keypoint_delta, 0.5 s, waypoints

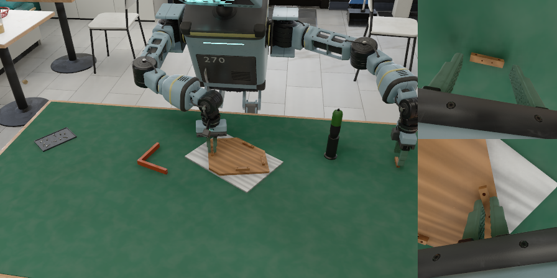R -22 956 1259, 0 100 0, -100 0 -3, 10. L 663 958 1186, 0 100 0, -20 0 -98, 68. Base. Camera 1752, -2 59 81, 100 4 0

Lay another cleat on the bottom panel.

R500506497490500501509500501 L500500500500500500500500500 B500500500
